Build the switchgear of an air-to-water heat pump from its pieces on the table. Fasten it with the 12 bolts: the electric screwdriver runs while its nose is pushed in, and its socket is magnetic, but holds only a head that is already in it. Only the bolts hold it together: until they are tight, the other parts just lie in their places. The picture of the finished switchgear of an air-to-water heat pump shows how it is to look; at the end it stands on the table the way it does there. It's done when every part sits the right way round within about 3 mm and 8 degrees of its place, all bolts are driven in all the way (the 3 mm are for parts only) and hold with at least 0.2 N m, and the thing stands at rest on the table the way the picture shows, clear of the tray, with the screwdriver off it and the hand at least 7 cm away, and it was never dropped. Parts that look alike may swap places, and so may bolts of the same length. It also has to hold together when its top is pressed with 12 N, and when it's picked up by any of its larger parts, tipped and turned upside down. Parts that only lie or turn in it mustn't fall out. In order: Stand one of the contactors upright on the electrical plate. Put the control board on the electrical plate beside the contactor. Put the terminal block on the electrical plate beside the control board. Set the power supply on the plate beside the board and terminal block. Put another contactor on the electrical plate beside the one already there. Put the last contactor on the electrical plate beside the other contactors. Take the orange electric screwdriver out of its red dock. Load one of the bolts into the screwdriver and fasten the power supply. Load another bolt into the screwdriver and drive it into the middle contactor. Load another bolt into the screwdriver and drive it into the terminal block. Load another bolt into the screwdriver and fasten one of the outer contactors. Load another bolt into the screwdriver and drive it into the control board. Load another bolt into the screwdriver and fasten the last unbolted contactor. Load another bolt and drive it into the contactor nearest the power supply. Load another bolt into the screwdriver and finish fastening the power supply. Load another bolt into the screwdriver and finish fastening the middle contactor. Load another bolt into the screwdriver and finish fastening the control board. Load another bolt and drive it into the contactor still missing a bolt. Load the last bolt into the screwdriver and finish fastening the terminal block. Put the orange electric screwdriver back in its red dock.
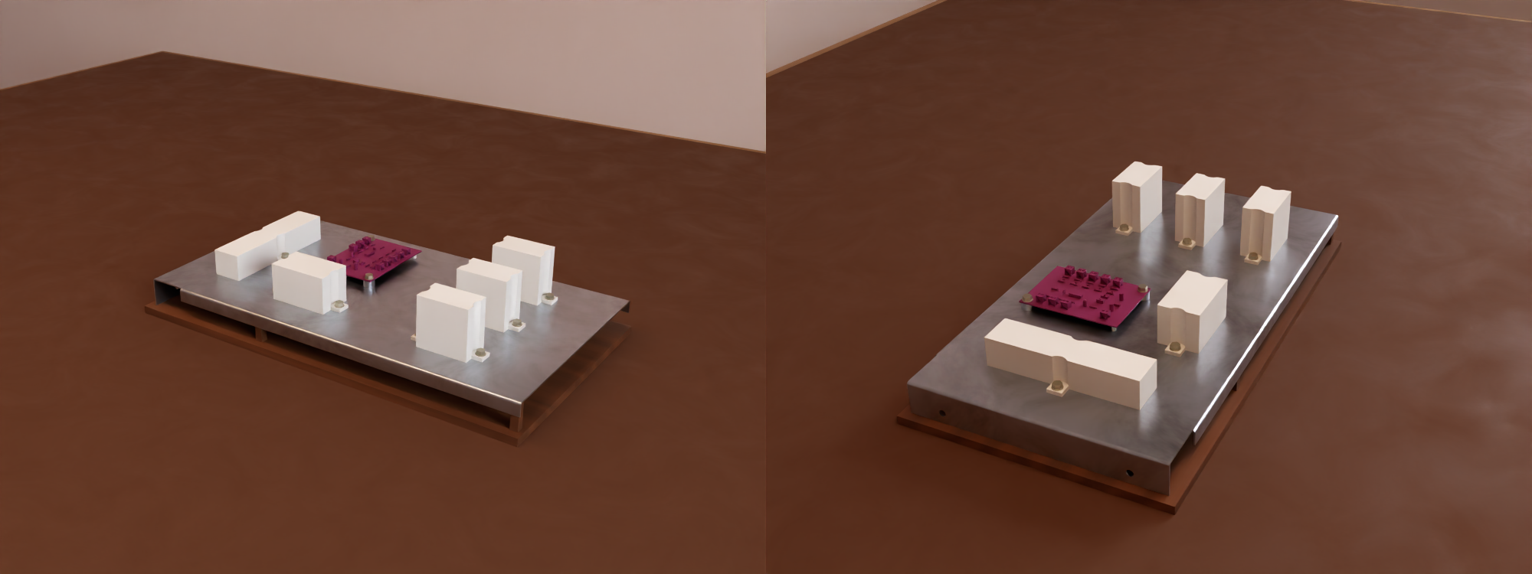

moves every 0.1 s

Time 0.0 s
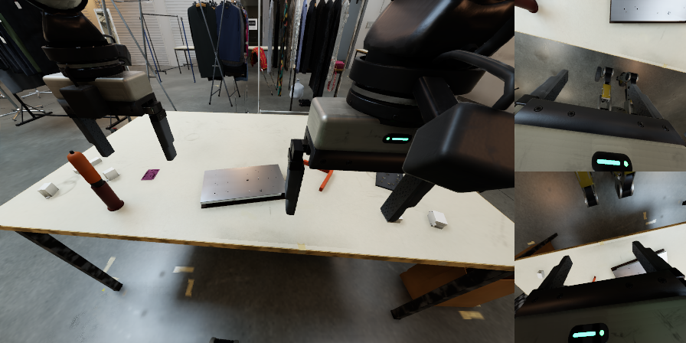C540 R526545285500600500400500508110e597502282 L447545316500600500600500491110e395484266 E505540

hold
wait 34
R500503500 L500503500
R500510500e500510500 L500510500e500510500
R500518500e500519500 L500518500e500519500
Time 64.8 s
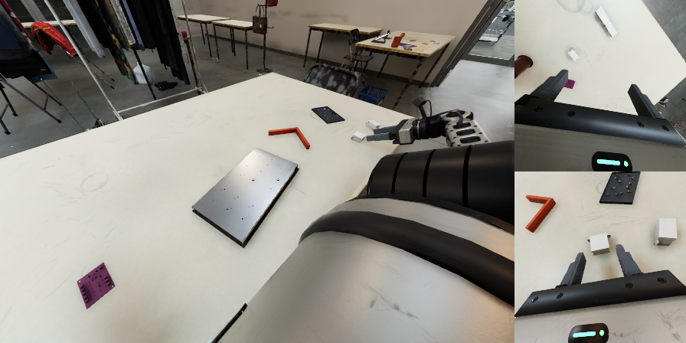C546 R610597394444557560573500568056e602558300 L382542243478597510414476544110e390512169 E457546

R487512512
R488511511
R490509509
R493507508
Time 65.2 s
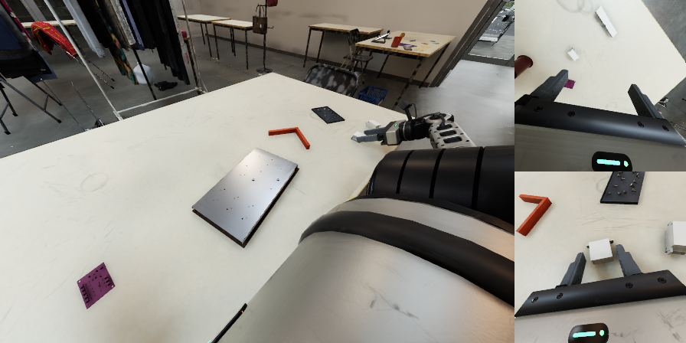C546 R605601398444557560573500568056e599560304 L382542243478597510414476544110e390512169 E457546

R495505506
R498503504
R500502501
hold
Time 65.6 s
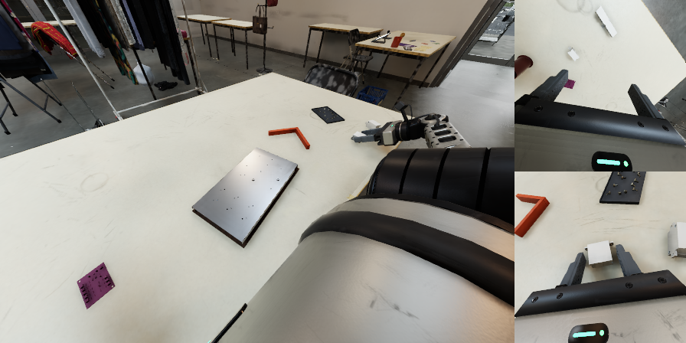C546 R605602400444557560573500568056e598560306 L382542243478597510414476544110e390512169 E457546

R500500500499500500460
R500500500499500500460
R499500500500500500462
hold
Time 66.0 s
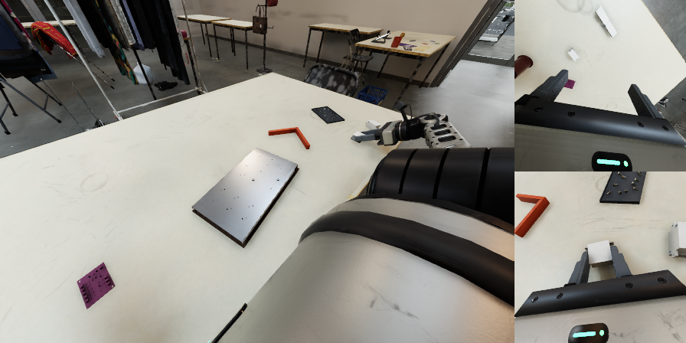C546 R604603400444557560573500568037e598560306 L382542243478597510414476544110e390512169 E457546

hold
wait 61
L500500500500500500465
R501495500 L496505497500496499500
R501489500 L492512494501491497500
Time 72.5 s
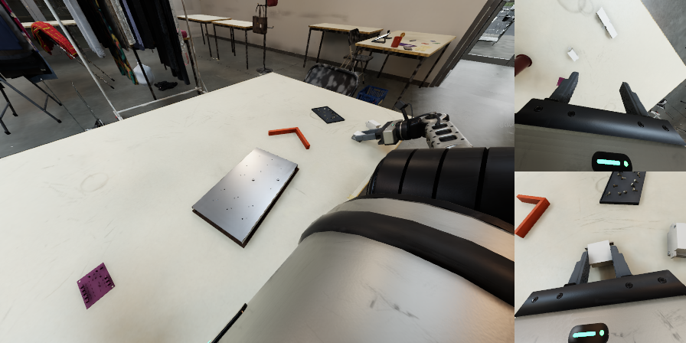C546 R605601400444557560573500568037e598560305 L381544242478597509412477540075e390512169 E457546

R498482500500500499500e504498494 L485521489502484495500
R496477498499500499500 L478529484502477493500
R488479492497500496500 L474534482501473492500
R478484485496500493500 L473536481501470491500
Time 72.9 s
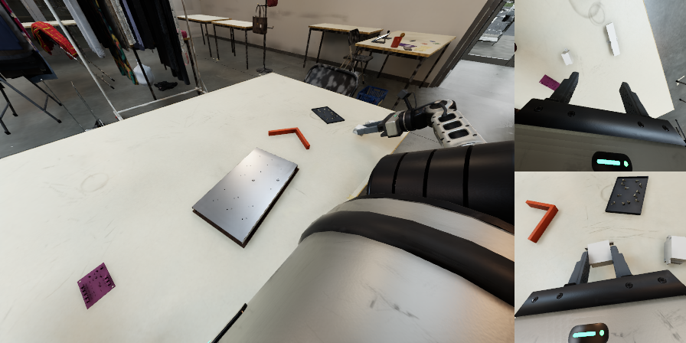C546 R601593397447562558573499568037e601559300 L371557235487599505401487506075e391519164 E457546

R468491479494499491500 L472536480500469492500
R460496474492499489500e512496471 L471537479499470492500
R456498472491499488500 L474537482499474493500
R456498472491499488500 L480537486499478495500
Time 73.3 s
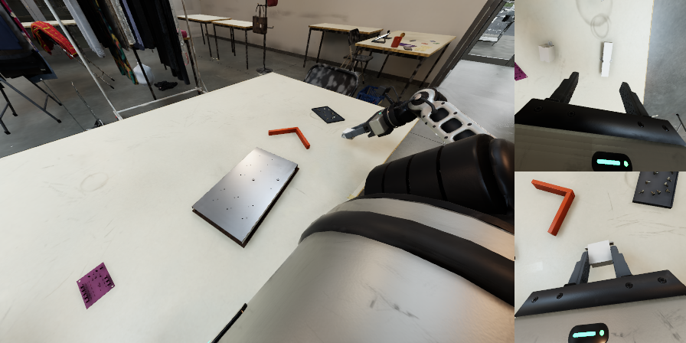C546 R584590386459577550572494569037e607556288 L360573227498600501407498464075e392523161 E457546

R457497472491498488500e507484493 L487534491499485497500
R458497472491498488500 L493530496499493499500
R459497472490499488500e503484508 L497521499500498500500
R459498471490499488500 L500512499e500499499
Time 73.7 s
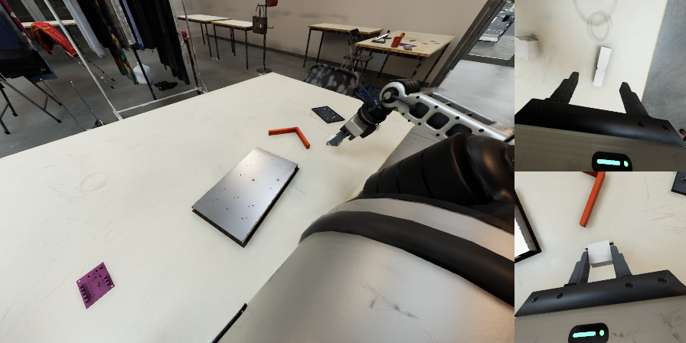C546 R566589374474589538569490571037e610548287 L357584225500600500411500455075e391526162 E457546

R459498471490499488500e498485521 L500505499
R460498472490498488500 Le500498500
R460497473489498488500e490487535
R459497472489499489500 L500498501
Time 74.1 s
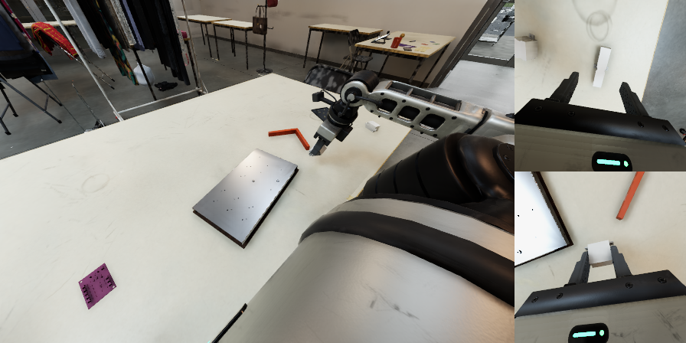C546 R548589361491597523566489574037e607542298 L357586225500600500411500455075e391526162 E457546

R458497472490499489500
R457496472489499488500
R458495472489499488500
R460495471489498489500
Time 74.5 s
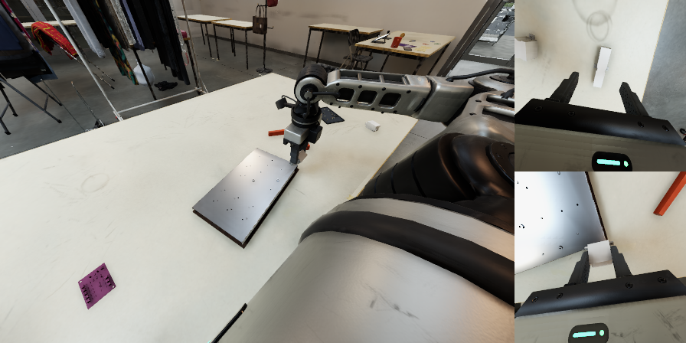C546 R529587349508599507562489577037e595533319 L357586225500600500411500455075e391527161 E457546

R460495469489498489500
R459496469489499489500
R459496471489499489500
R460496471489498490500e441485528
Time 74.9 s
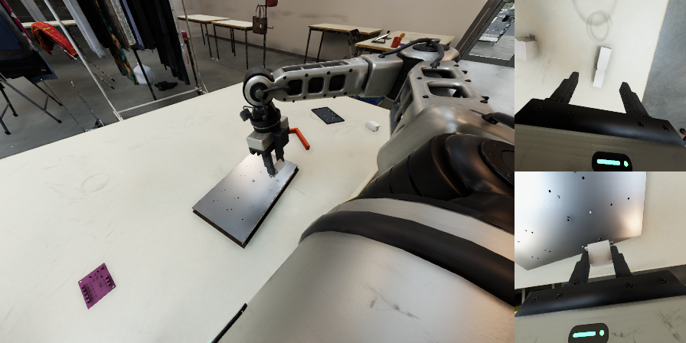C546 R512586336525596491559492580037e573526337 L357586225500600500411499455075e391526162 E457546

R460495471488498490500
R459494471488499490500
R458495471489499490500
R459496472489499490500
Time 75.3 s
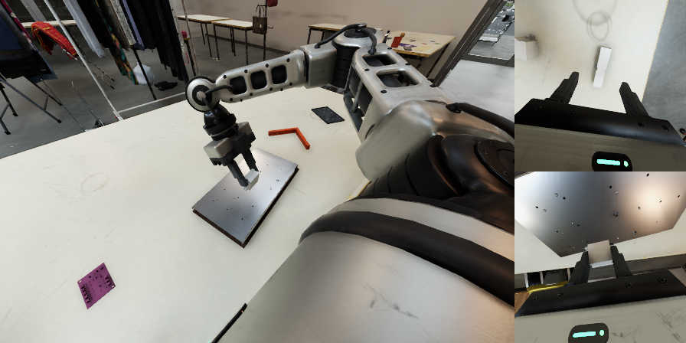C546 R494583323541588476556497583037e545522345 L357585225499600500411499455075e391526161 E457546

R465500477491499492500
R474507483493500495500
R485514491496500497500e477506498
R494518497498500499500
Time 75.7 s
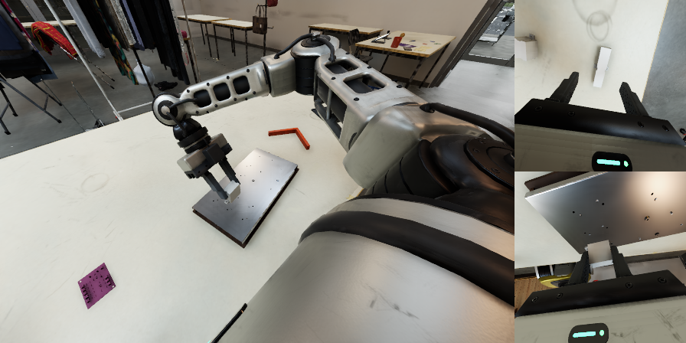C546 R484587317548582468556500583037e528525344 L357586225500600500411500455075e391527162 E457546

R498517500
R499513501
R500507500
hold
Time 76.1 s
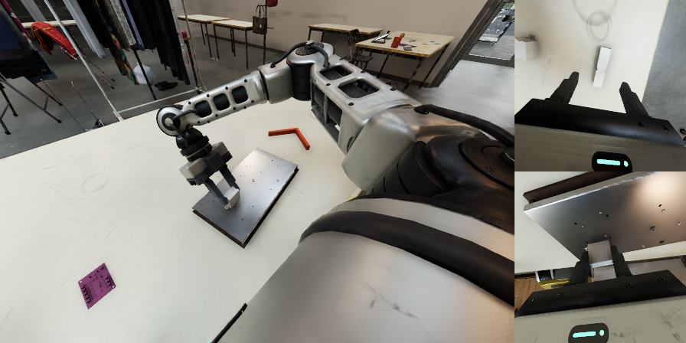C546 R484592317547582468556500583037e526527344 L357586225500600500411500455075e391527162 E457546

hold
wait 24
R500501500
R500503501
R500504501
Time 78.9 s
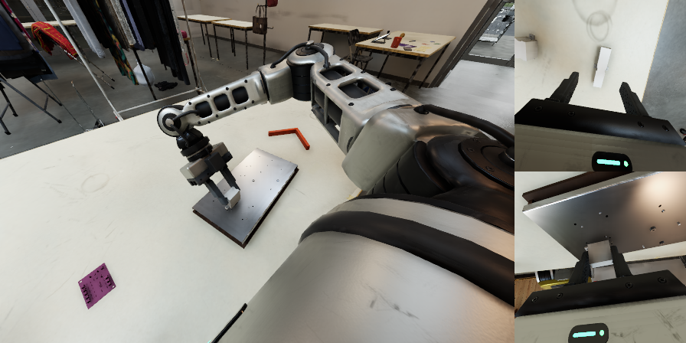C546 R484593317547582468556500583037e526527344 L357586225500600500411500455075e391527162 E457546

R499505501
R499505500
R500504500
R500503500
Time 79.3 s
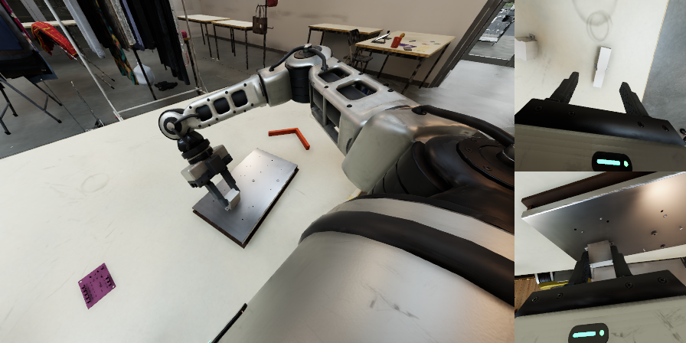C546 R483595317547582468556500583037e526528344 L357586225500600500411500455075e391527162 E457546

R500503500
R500504500
hold
R500503501500500500500
